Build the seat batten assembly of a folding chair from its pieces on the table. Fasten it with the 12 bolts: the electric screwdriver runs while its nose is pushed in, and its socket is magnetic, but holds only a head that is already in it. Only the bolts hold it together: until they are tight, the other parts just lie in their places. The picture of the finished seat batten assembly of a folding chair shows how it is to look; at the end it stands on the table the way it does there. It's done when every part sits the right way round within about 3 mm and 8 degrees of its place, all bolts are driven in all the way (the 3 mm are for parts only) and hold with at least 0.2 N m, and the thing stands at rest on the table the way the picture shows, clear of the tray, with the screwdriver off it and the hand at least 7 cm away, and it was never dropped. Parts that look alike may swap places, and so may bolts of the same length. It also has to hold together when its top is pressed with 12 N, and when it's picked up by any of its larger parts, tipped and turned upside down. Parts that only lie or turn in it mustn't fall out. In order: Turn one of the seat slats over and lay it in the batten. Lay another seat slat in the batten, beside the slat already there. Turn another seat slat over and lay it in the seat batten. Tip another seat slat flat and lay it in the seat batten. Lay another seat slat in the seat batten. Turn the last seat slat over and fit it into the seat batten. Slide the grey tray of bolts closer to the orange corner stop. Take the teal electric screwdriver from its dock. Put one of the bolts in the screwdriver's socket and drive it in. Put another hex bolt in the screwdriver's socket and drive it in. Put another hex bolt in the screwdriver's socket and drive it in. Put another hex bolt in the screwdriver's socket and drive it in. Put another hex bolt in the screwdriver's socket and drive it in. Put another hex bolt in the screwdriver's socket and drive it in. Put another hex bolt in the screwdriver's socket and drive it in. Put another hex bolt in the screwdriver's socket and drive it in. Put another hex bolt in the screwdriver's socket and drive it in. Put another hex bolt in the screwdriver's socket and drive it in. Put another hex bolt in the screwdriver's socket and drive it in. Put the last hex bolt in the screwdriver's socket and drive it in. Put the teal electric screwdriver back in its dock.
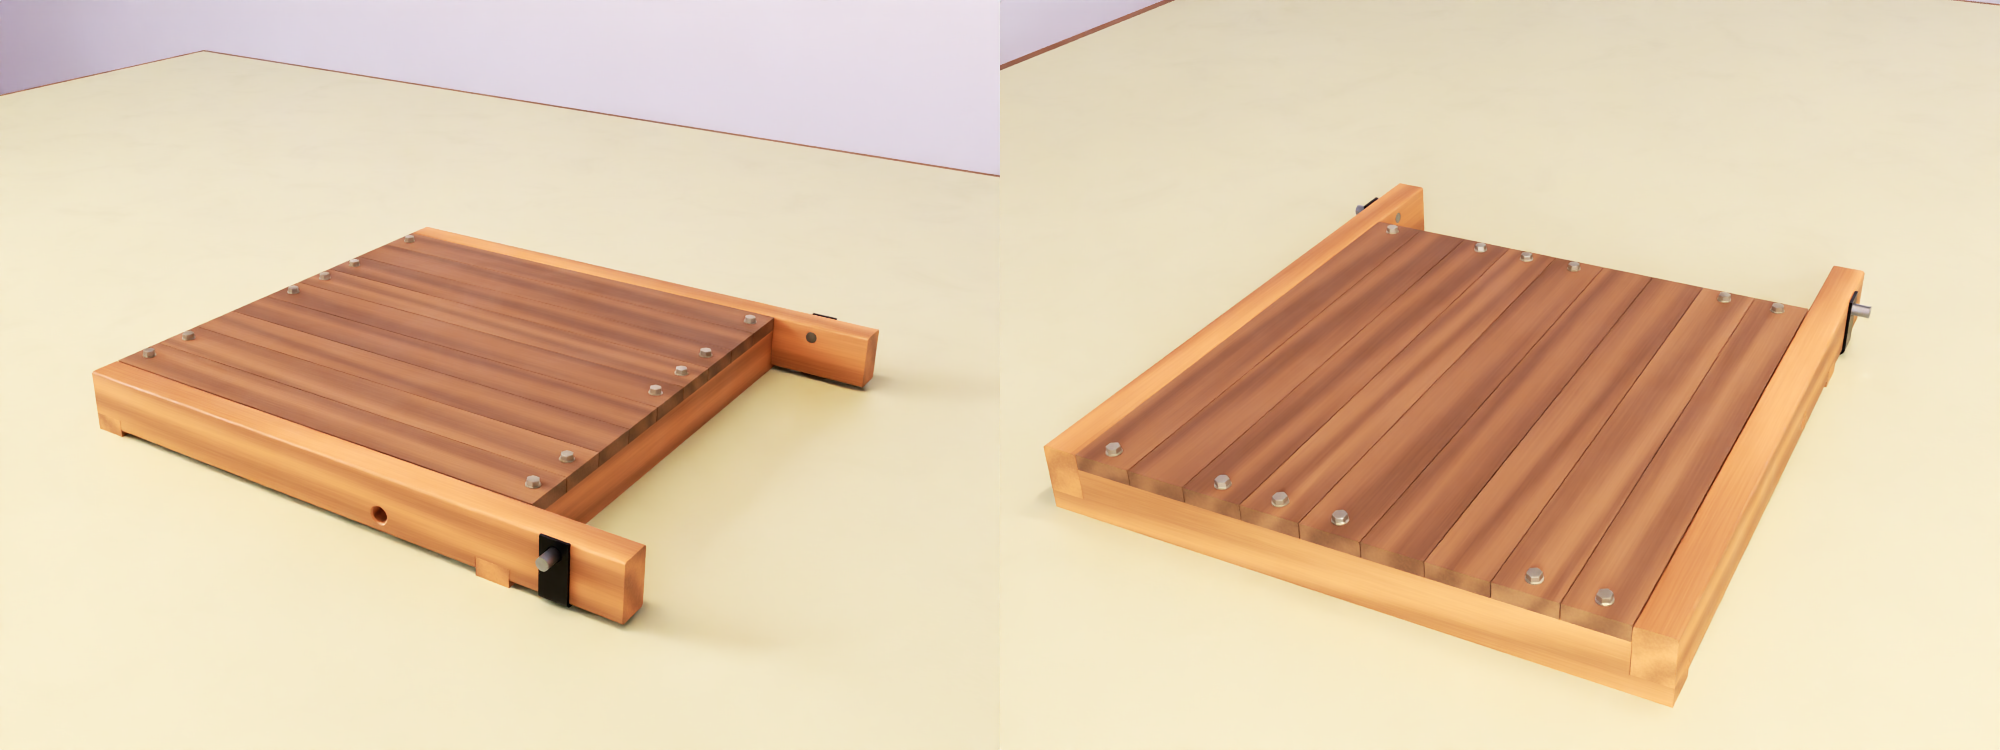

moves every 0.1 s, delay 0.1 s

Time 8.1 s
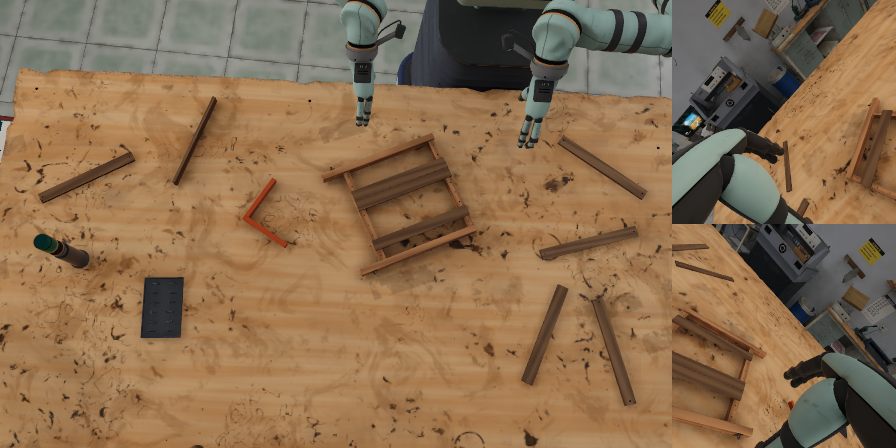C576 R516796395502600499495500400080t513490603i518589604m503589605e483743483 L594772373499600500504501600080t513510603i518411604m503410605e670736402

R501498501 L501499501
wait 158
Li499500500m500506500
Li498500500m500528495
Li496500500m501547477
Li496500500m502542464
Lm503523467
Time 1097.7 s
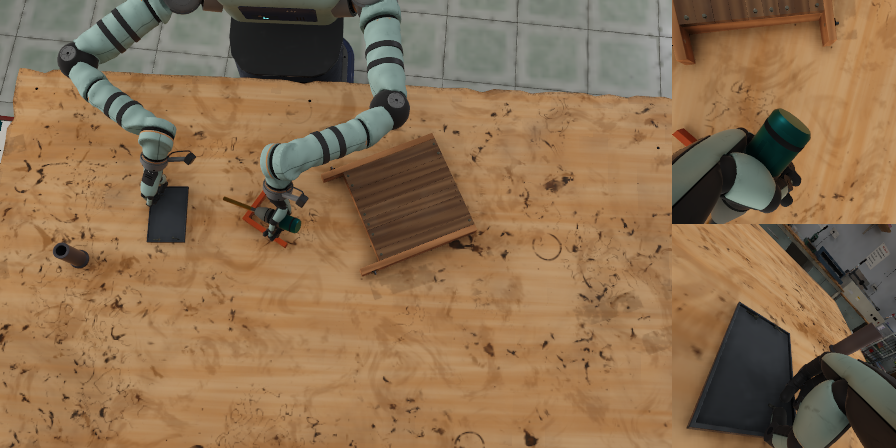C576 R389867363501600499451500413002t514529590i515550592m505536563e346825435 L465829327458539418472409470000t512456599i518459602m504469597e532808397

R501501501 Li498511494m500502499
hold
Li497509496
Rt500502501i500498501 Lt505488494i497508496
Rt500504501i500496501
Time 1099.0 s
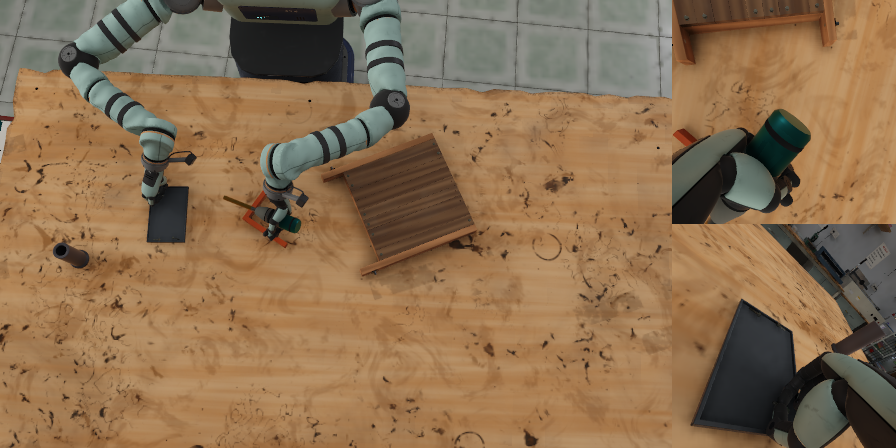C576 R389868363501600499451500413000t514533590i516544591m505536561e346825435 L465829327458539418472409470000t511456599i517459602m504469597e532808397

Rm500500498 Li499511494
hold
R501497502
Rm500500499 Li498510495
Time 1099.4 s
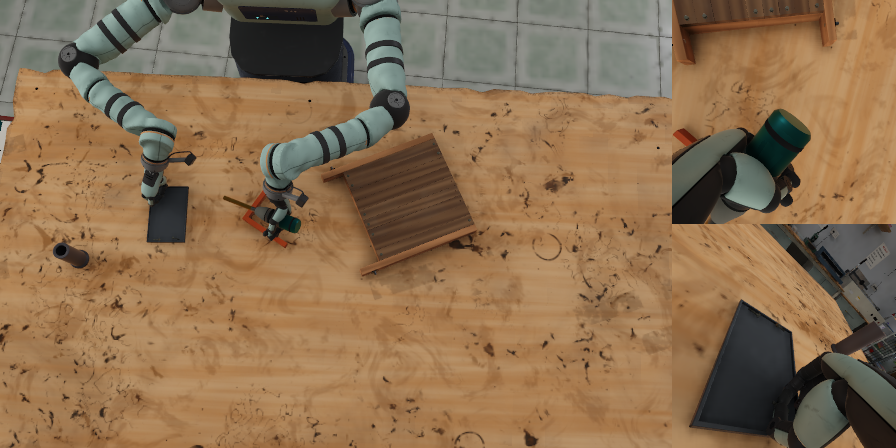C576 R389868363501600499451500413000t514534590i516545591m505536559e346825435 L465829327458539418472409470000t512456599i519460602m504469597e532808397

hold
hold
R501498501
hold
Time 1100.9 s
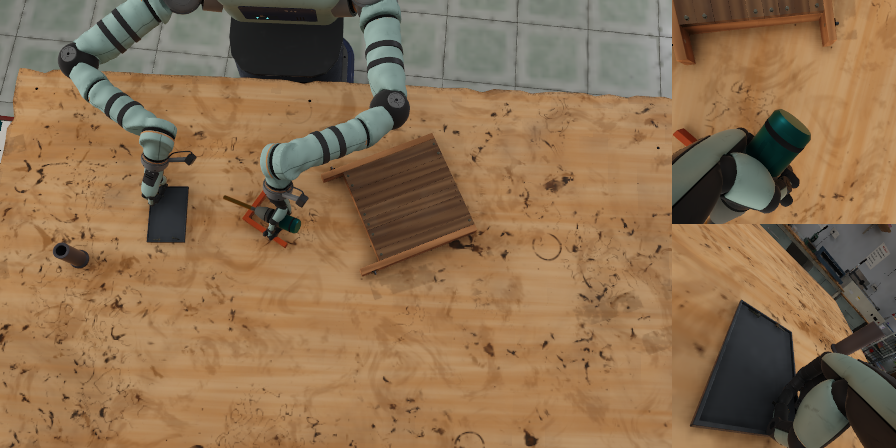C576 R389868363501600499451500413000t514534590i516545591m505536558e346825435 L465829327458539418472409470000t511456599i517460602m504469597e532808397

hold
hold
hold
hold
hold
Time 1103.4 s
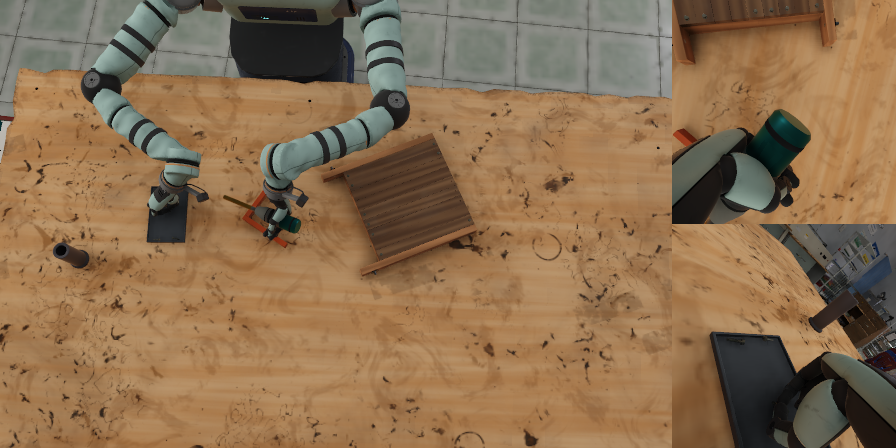C576 R395868354501600498414500449000t514533590i516544591m505536558e362824418 L465829327458539418472409470000t511456599i517460602m504469598e532808397

Rt501499500
Rt501497500i500502500
Rt500497500i499503500
Rt500494500i499506500m500500501
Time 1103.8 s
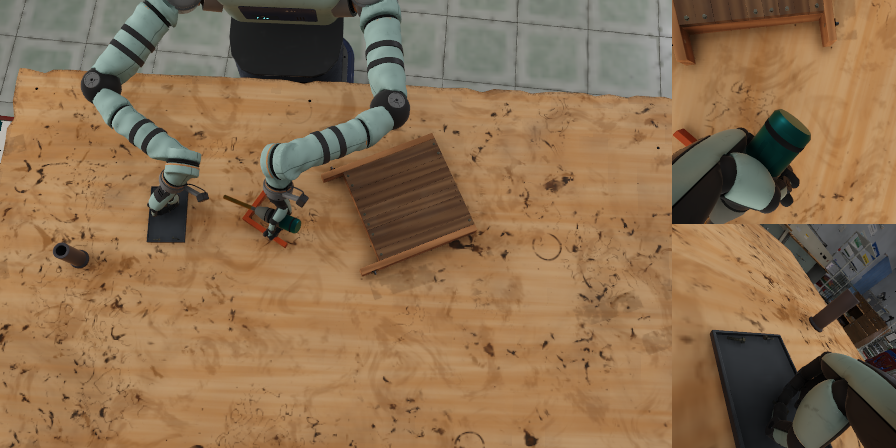C576 R395868354501600498414500449000t515532590i516546591m505536558e362824418 L465829327458539418472409470000t511456599i517460602m504469598e532808397

R501498501i499506500m500500502
hold
Rm500500502
Rt499500500m500500502
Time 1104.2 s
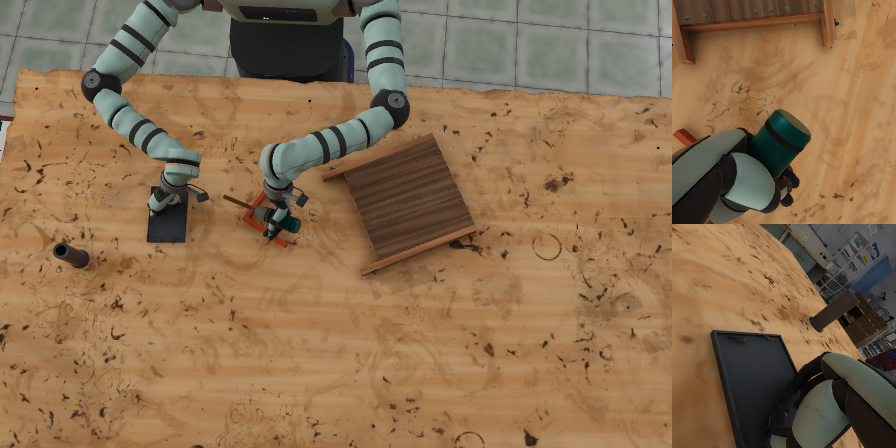C576 R395868354501600498414500449005t515527590i515552591m505536560e362824418 L465829327458539418472409470000t511456599i517460602m504469598e532808397

R500495502
R500492502m500500502
R501489501500498500500
R501487501500495500500
R501487501500491500500 Li499510495
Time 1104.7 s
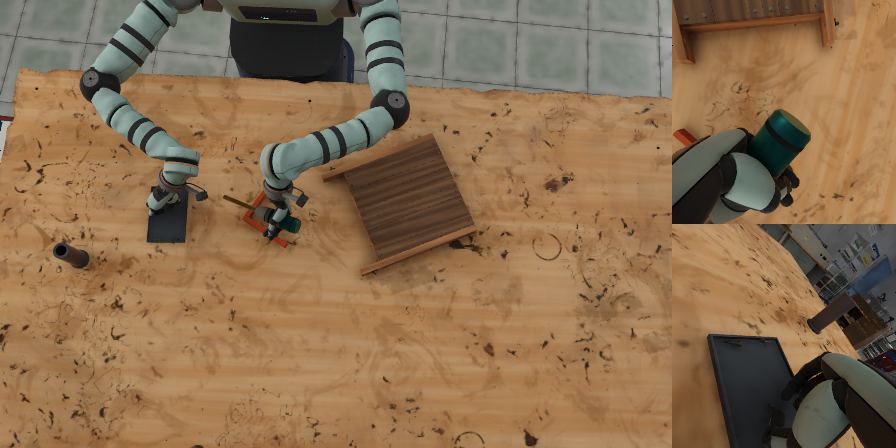C576 R395865354501600498415500447005t514527590i515552591m506536562e361823419 L465829327458539418472409470000t511456599i517460602m504469598e532808397

R501488501500488500500
R500490501500485500500 Li499509496
R501492501500483500500 Lt506488494i497506498m499503498
R501493500500482500500 Li497504499
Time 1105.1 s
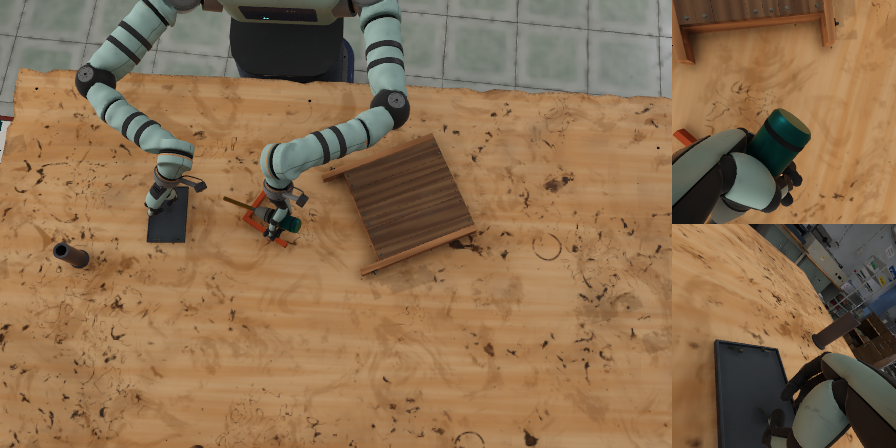C576 R395861354501600499428500431005t514527590i515552591m506536563e357823422 L465829327458539418472409470000t514455598i522460602m504469598e532808397

R501494500500481500500 Lt505489494i496505498m499504497
R501494501500481500500 Li497509495
R501493501499482500500 Li497510495
R501493501499482500500
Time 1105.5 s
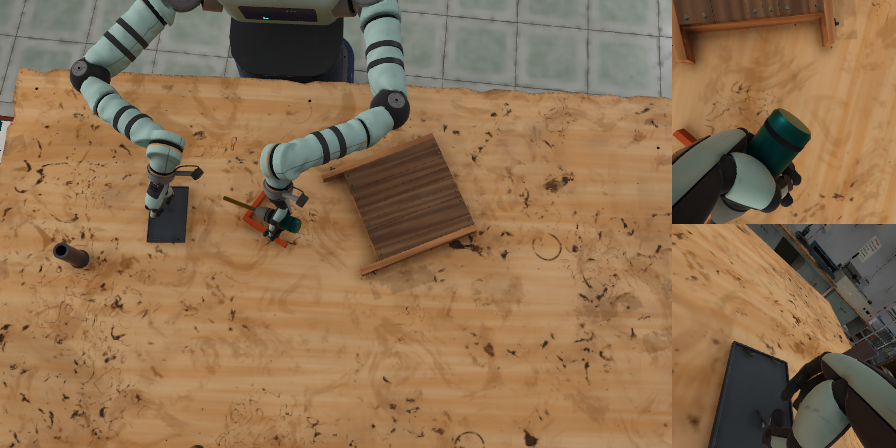C576 R395859353501600499450500413005t514527590i515552591m506536563e353824426 L465829327458539418472409470000t513455598i520459602m504469598e532808397

R500493501500481500500 Li497508497
R500494501500481500500 Lt505489495i496506497
R500495500500482500500 Li496507497
R500494500500482499500 Li497509495m500503498
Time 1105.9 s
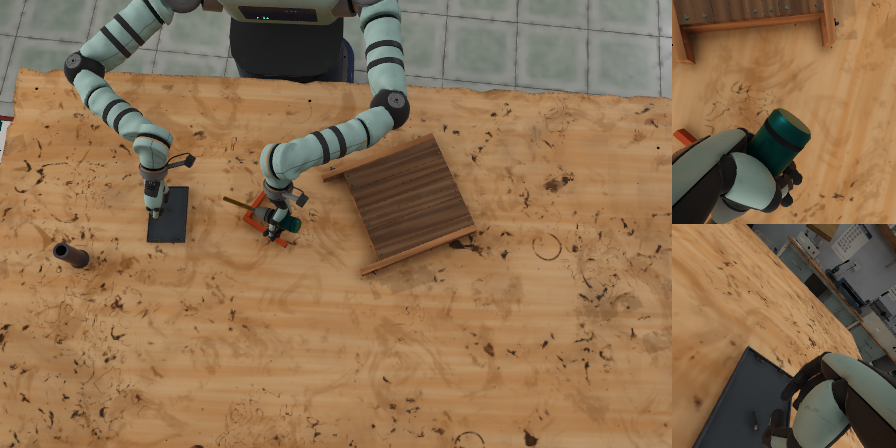C576 R394857353501600499477499403005t514527590i515552591m506536563e350824430 L465829327458539418472409470000t513455598i520458603m504469597e532808397

R500494501500481499500 Li497510495
R500494501500481500500
R501495500500482500500
R502496499500482500500 Lt508488494i499512494m500502499
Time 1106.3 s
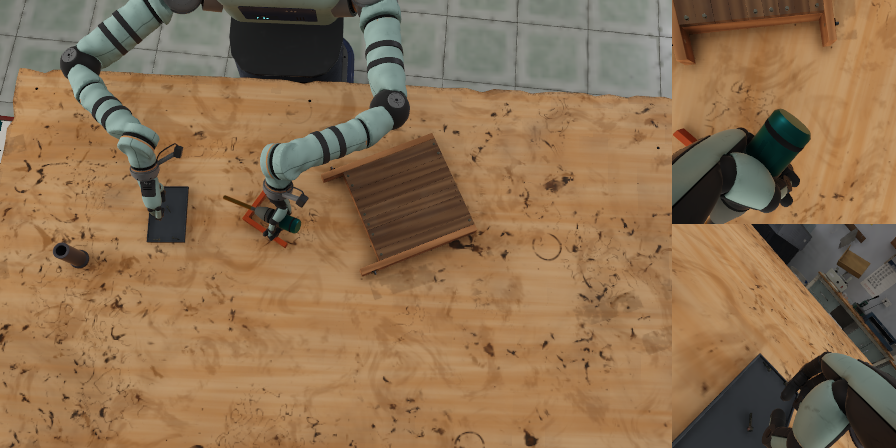C576 R394855352502600500506500400005t514527590i515552591m506536563e347824433 L465829327458539418472409470000t511456599i516459602m504470597e532808397

R502497499500482499500 Lm500501500
R501497499501482499500
R501498499502481499500 Li497508496m500502499
R501499499502481498500 Li497507497
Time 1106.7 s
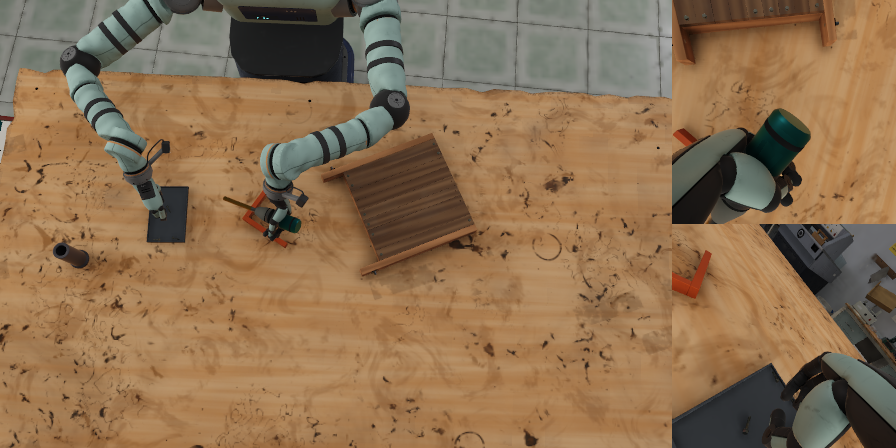C576 R394855351503600502533501406005t514527590i515552591m506536563e348826433 L465829327458539418472409470000t513455598i520460602m504469598e532808397

R501499499502482498500 Lt506489494i498509496
R500500500502482498500 Li498511495
R501500500502482498500 Li497508496
R501500501503482498500 Lt504490495i496505498m499503498
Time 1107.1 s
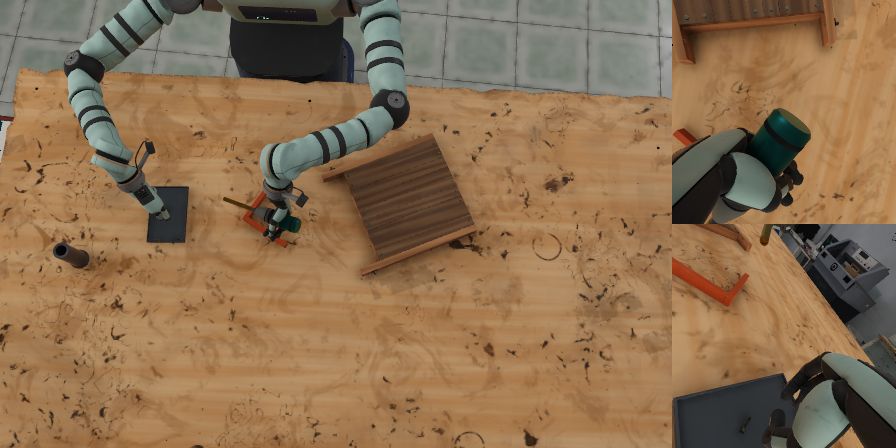C576 R394856350506600506559502419005t514527590i515552591m506536563e350828430 L465829327458539418472409470000t514455598i522460602m504469598e532808397

R501500501503482498500 Li496506497
R501500500502482499500 Li496507496
R501501500502482499500 Li496509495
R501500500503482498500
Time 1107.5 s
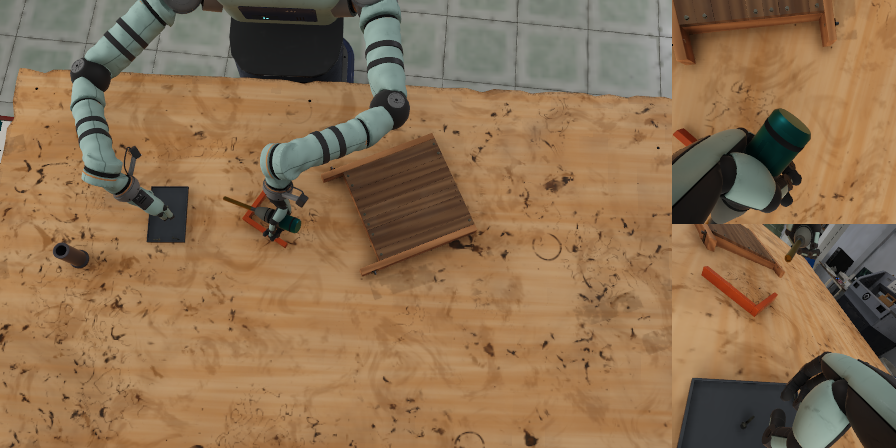C576 R394857349506599512579502439005t514527590i515552591m506536563e355828425 L465829327458539418472409470000t513455598i520459602m504469598e532808397

R501500500503482498500 Li498511495
R501500500502482499500 Lt508488494i499512494m500502499
R502500500502482499500
R502500501502482498500 Li499510495
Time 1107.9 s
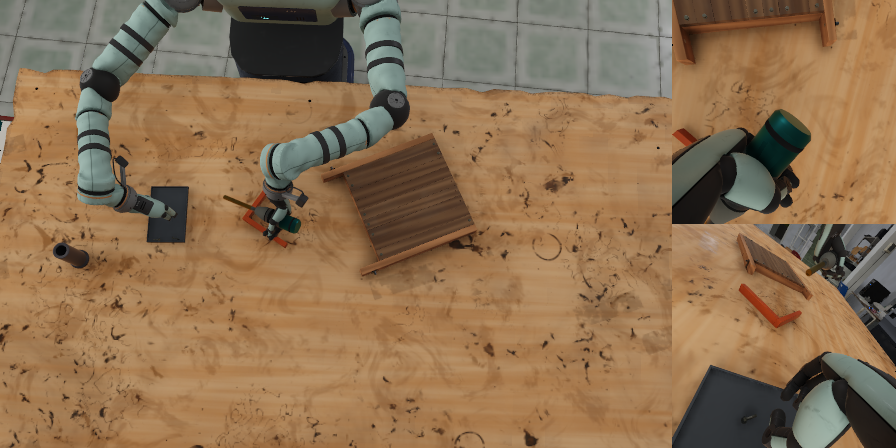C576 R395858349505598517593501464005t514527590i515552591m506536563e362827418 L465829327458539418472409470000t512456599i519460602m504470597e532808397

R501500501502482498500 Li498508496
R501500501502485499500 Li498509496
R501499501502487500500
R501499502501491500500 Lt504489495i496505498
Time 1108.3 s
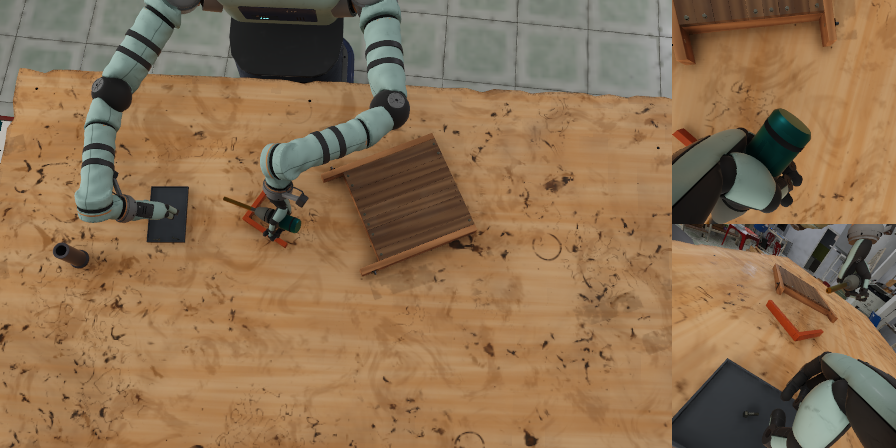C576 R395859348504598521599499488005t514527590i515552591m506536563e371824412 L465829327458539418472409470000t514455598i522460602m504469597e532808397

R502498502501495500500
Li496507497
Li496510495
hold
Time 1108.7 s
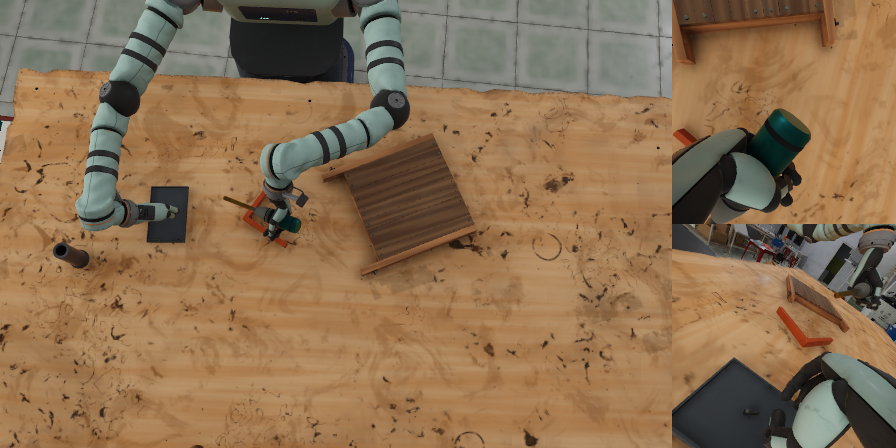C576 R395859348502597523600499496005t514527590i515552591m506536563e374823410 L465829327458539418472409470000t513455598i520459603m504469597e532808397

hold
Li495507497
hold
R501498503 Li496509496
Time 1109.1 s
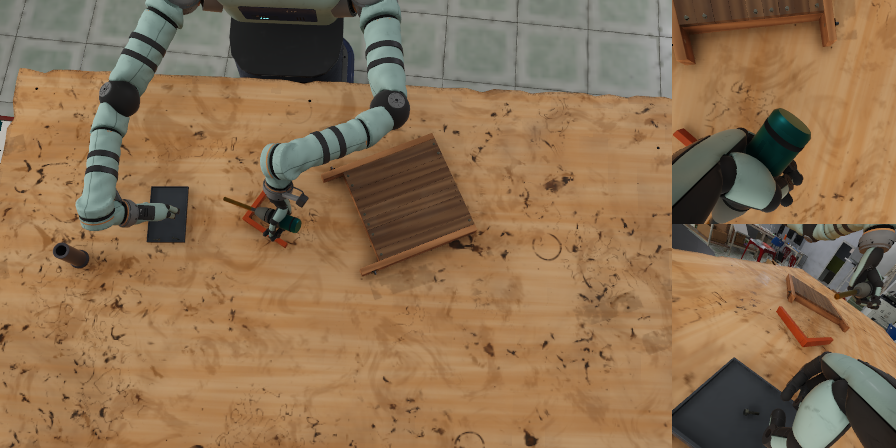C576 R395859348502597523600499495005t514527590i515552591m506536563e374823410 L465829327458539418472409470000t513455598i519459603m504469597e532808397

Li498512494m500502499
hold
hold
hold
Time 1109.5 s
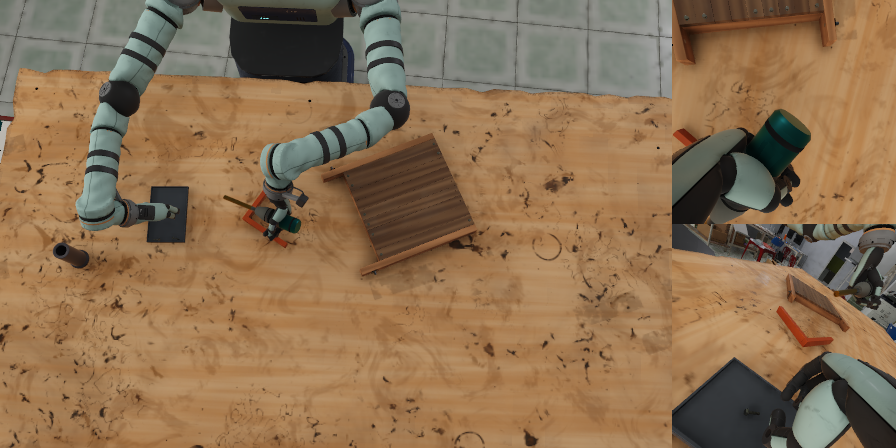C576 R395859348502597523600499495005t514527590i515552591m506536563e374823410 L465829327458539418472409470000t511455599i517459602m504469597e532808397

Lt507489494
Li499512494
hold
hold
hold
hold
hold
Lm500501500
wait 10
R501501505
R501507508
R500512510499501500500 Lt508489495
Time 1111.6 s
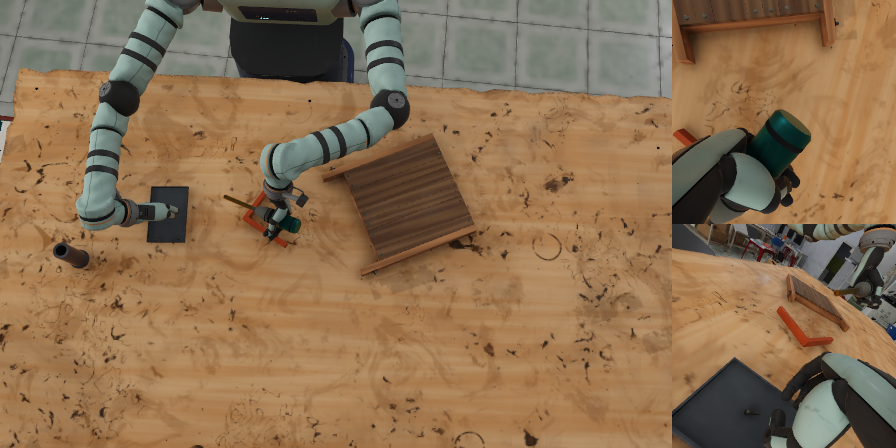C576 R395860349502597523600499495005t514527590i515552591m506536563e372825412 L465829327458539418472409470000t512455598i518460602m504469598e532808397

R500514511
R501513509
R501509505
R501506503
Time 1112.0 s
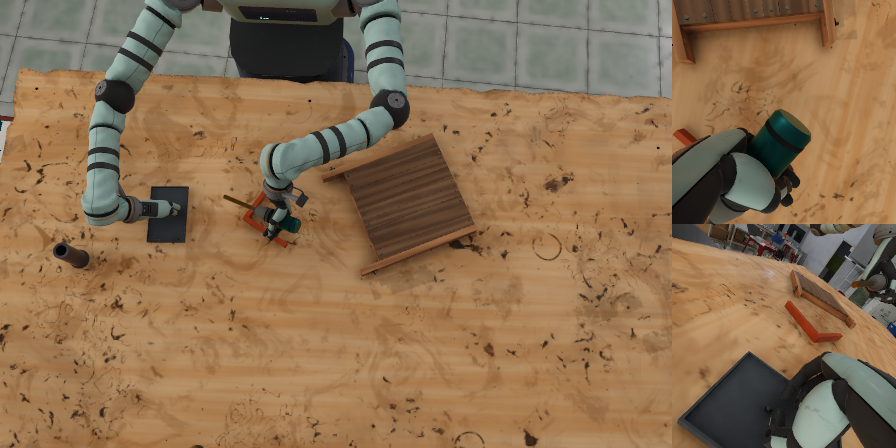C576 R395867352502598522600499495005t514527590i515552591m506536563e368830415 L465829327458539418472409470000t512456599i518460602m504469598e532808397

R501503502
hold
R501499502
Rt500502500i500498500
Rt500504500i500495500
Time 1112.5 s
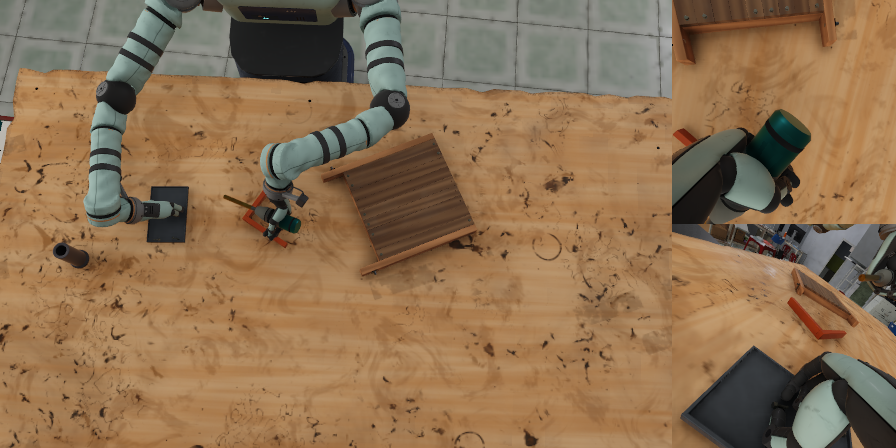C576 R395868352502598522600499495003t514528590i515551591m506536563e369831415 L465829327458539418472409471000t512456599i518460602m504469598e532808397

Rt500504501 Li499511494
Ri500495501
Rt500502500i500495500
Rt500502500i501495500
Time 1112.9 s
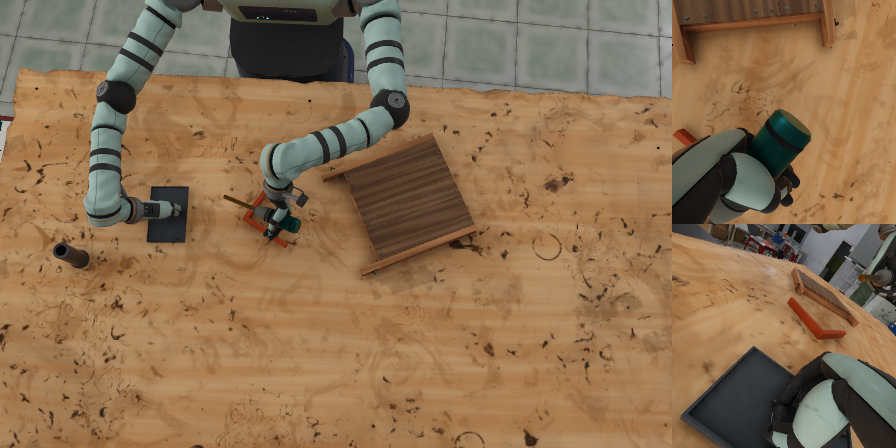C576 R395868352502598522600499495000t515531590i516546592m506536563e369830415 L465829327458539418472409470000t511456599i517460602m504469598e532808397

Rt500503500
R501498502t500503500i500499500
Rt500500499i500499499m500500499
R501498502m500500498
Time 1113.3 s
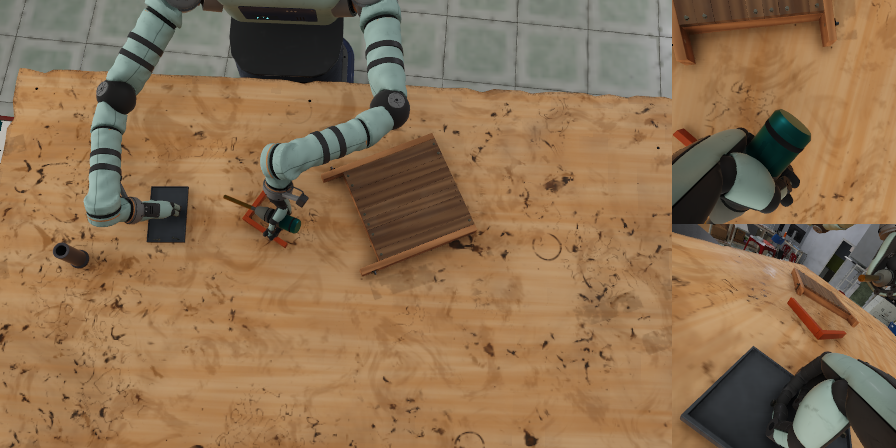C576 R395868352502598522600499495000t515533590i516544592m506536562e369831415 L465829327458539418472409470000t512456599i517460602m504469598e532808397

R501497502t500501499i500497498m500500497
R501496502i500498499 Lm500502499
R501495502m500500498
R501494502
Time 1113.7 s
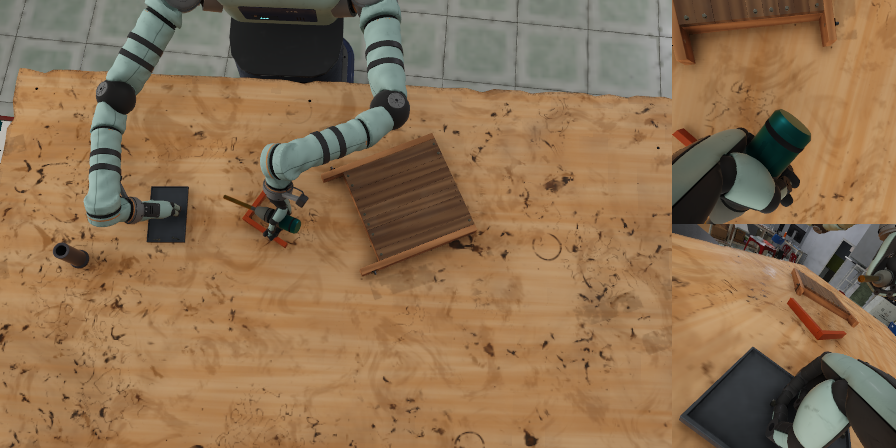C576 R395867352502598522600499495000t514532590i516543591m506536559e369830415 L465829327458539418472409470000t511456599i517460602m504469598e532808397

R501494502 Lt508488494
Rm500500499
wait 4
Li499510495
hold
hold
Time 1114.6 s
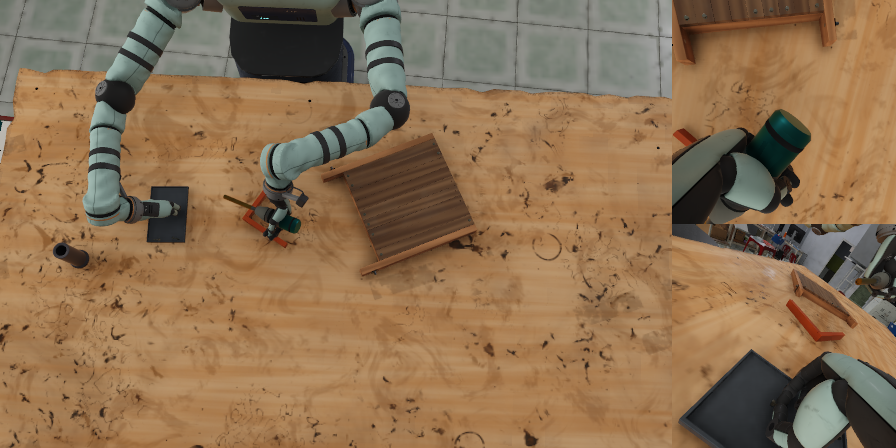C576 R395867352502598522600499495000t514532590i516543591m506536558e369830415 L465829327458539418472409470000t512455599i518460602m504469598e532808397

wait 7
R501496502
R501494502
R501489502
R501484502500501500500t501501500
R502480502501503500500
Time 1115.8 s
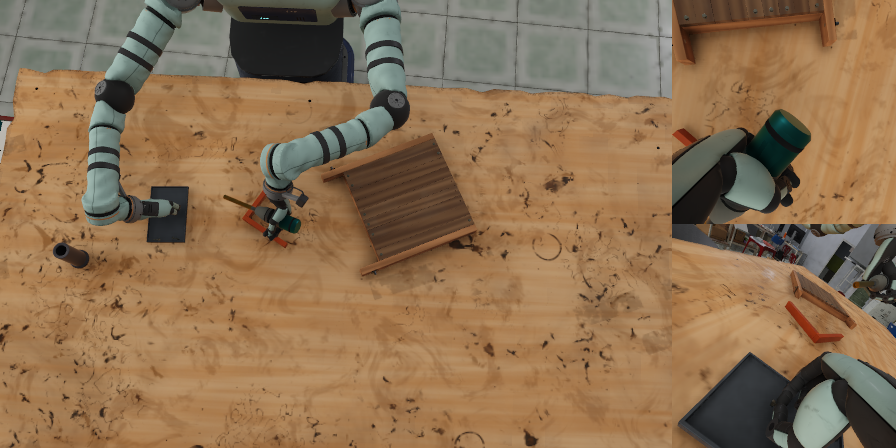C576 R395864352502598522600499494000t515532590i516543591m506536558e368828415 L465829327458539418472409470000t512455599i518460602m504469598e532808397

R502478503501505499500
R503481503502508498500 Lt509489494
R505485503503511497500
R506489502503515496500t500502499
